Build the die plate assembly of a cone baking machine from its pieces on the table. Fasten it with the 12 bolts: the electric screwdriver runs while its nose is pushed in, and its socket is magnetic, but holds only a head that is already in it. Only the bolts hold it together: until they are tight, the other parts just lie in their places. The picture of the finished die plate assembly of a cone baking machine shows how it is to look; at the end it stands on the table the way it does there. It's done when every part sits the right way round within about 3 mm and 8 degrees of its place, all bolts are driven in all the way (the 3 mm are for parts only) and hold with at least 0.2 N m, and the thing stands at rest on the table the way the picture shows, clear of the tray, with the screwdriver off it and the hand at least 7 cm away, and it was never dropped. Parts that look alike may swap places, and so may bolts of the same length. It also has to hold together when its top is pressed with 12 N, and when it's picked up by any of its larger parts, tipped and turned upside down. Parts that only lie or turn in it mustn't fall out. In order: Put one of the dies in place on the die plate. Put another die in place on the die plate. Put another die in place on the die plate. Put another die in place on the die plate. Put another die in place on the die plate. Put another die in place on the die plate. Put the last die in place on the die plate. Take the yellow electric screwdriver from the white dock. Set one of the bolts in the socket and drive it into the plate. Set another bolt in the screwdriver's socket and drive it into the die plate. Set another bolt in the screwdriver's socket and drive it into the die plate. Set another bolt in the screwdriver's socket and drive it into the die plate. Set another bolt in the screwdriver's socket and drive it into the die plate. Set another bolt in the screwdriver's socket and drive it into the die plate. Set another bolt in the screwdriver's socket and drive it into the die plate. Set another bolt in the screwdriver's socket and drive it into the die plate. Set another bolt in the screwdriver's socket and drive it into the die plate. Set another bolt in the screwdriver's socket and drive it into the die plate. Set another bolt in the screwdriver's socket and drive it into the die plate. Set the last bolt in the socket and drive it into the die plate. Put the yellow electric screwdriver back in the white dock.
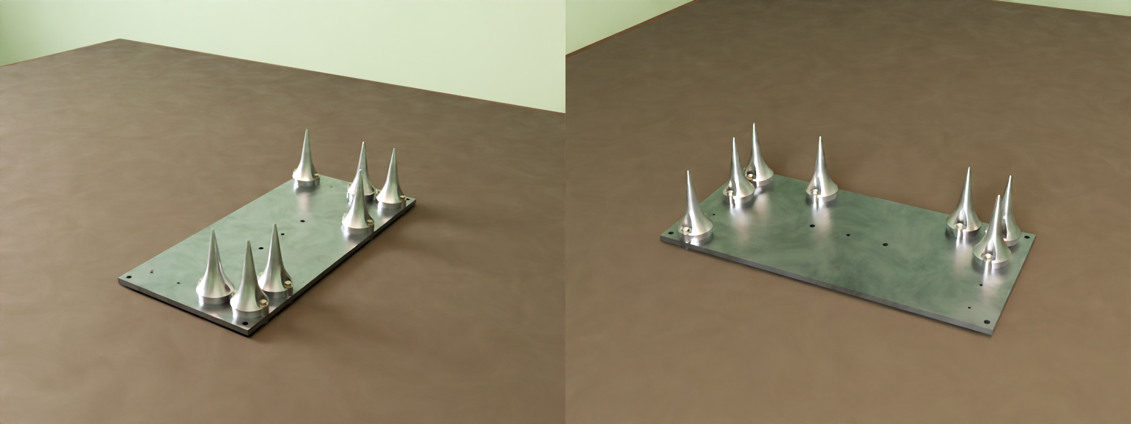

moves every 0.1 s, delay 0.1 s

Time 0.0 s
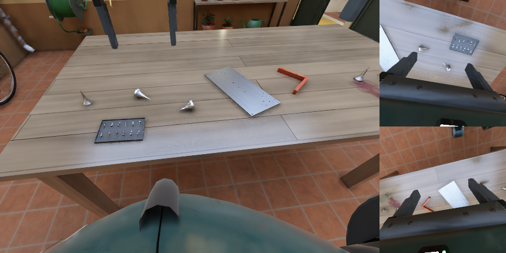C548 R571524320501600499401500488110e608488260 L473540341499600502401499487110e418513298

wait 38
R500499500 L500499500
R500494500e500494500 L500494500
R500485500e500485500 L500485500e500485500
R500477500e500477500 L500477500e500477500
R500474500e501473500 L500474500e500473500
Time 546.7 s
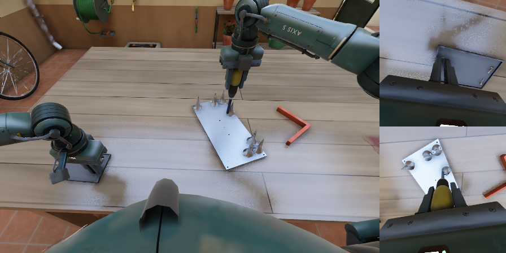C548 R532588367500600503599500512035e586540313 L427619309500600502400500508008e370543264

hold
hold
L499502501
hold
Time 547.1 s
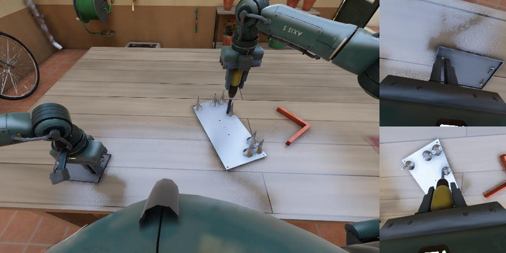C548 R532588367500600503599500512035e586540313 L427619309500600502400500508008e370543265

hold
R500506501
L500502501500500501500
L500501502500500501497
hold
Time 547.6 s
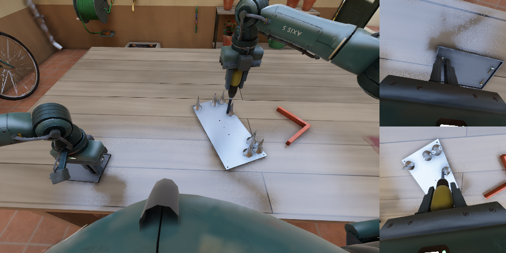C548 R532588367500600503599500512035e586540313 L427619309499600502400499508008e370543265

hold
L499501502500500500497
hold
hold
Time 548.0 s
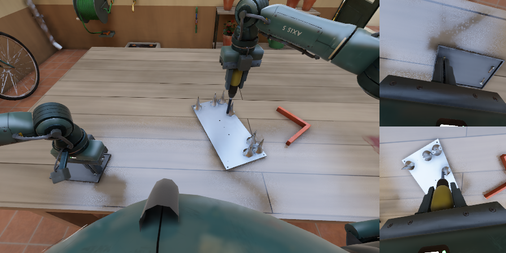C548 R532588367500600503599500512035e586540313 L427619309499600502400499509002e370543265

hold
hold
hold
hold
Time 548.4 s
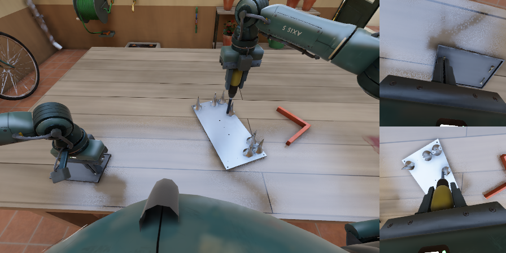C548 R532588367500600503599500512035e586540313 L426619309499600502400499509002e370543265

hold
hold
L500501500
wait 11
R501503500 L501499501500499500500
R501499500 L502495501500498499500
R501491501 L505490503500494497500
R501482501 L509485505500488494500
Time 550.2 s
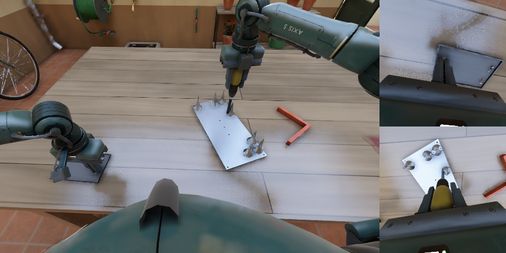C548 R532587367500600503599500512035e586539313 L427618309500600502400500506002e370543265

R500470501 L516483507500479491500
R499465499 L522481508499472487500
R494467495500500503500 L526482509497467485500
R488471489499500506500 L528482510495465483500
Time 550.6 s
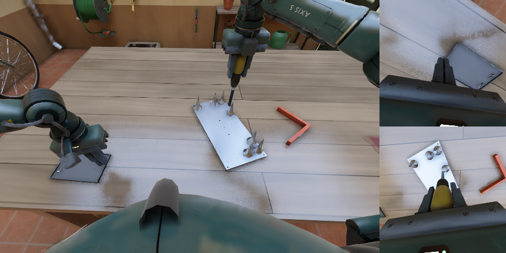C548 R531574366498600503599501512035e585534313 L436610312516599504407517467002e370542264

R480477481498500509500 L529483510493465483500e501499501
R473483473498500512500e507500497 L528484510491465482500
R467489467498500515500 L528484510489466482500e501500502
R464493463497500516500 L527484510487467482500
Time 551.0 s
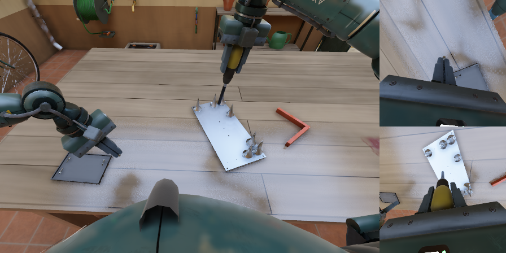C548 R522567358485599501598515511035e587532312 L446605316536593505436529429002e370543265

R461490462497500517500 L528480511485468482500
R461494461497500517500 L528483510483468482500
R461492462497500517500 L528482511483471482500
R461491462497499518500 L527482509483474483500
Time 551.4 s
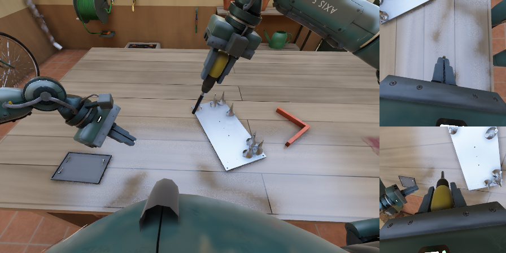C548 R506564342462592498592538510035e591537310 L458597320556583507483520403002e371545266

R464491465497499516500 L523482507485480486500
R469491470498500514500 L519484505489486490500e504497508
R477493477498500511500e500509500 L514488503493492494500
R485495484499500508500 L509491501
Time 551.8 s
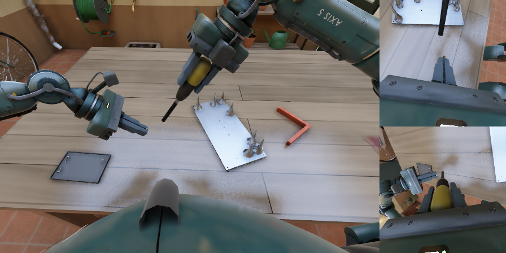C548 R491558328442581494581558509035e591541310 L468588323568573508511500401002e373542270

R492495492 L505493501
L502499500500500500500
hold
R500500501500500501500 L499500500
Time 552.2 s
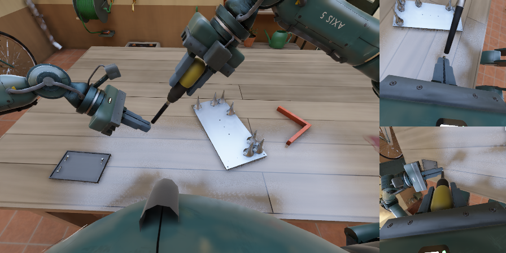C548 R489557326439579495579561509035e592542310 L469587323569572508512499401002e374542271

L500500500
L500500500
hold
hold
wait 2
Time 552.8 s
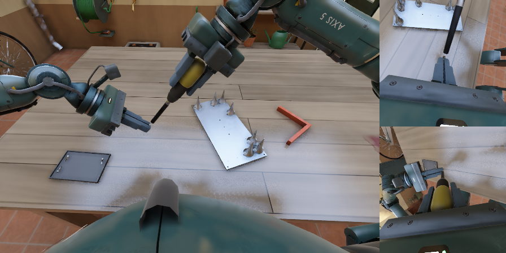C548 R489557326439579495578562509035e592542310 L469587323569572508512499401002e374542271

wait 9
L500499500
L500498500
L501497500
L503496500
L504496500
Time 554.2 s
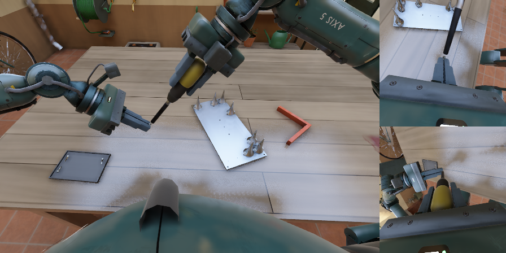C548 R489557326439579495578562509035e592542310 L470586323569572508512499401002e374542271

L503495500
L503495500
L503495500
L504494500
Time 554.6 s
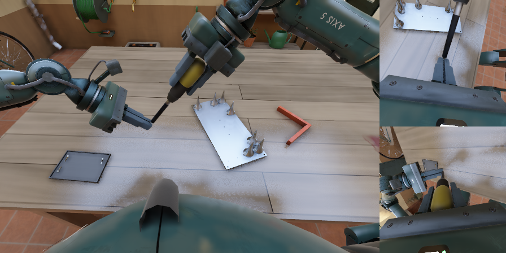C548 R489557326439579494578562509035e592542310 L471584323568573508512499401002e374541272

L505493501
L505493501
R499502499500500500500 L505493501
L504493500
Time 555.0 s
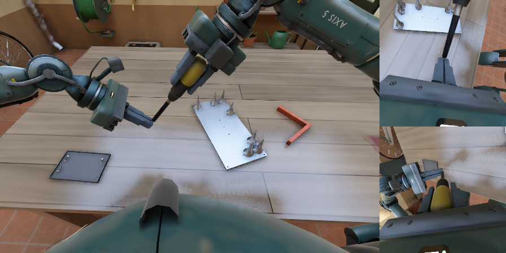C548 R489556326439579494578562509035e592542309 L472583323568573507512499401001e375540273

R498503499 L503495500
hold
L501498500
L501499500
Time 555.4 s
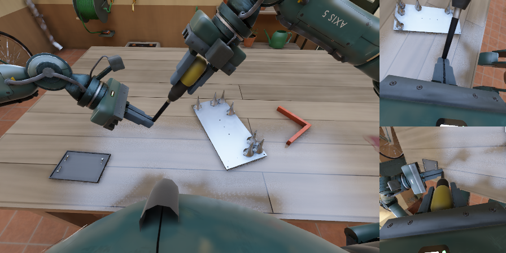C548 R489556326439579494578562509035e592542309 L472582323568573507512499401002e375540273

L501499500
L500499500
hold
hold
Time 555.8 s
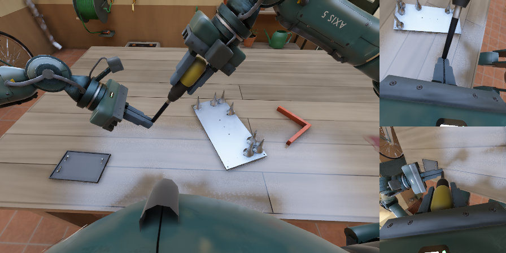C548 R489557326438579494578562509035e592542309 L471583323568573507512499401001e375540272

L501499500
L500500500
hold
L500500500
hold
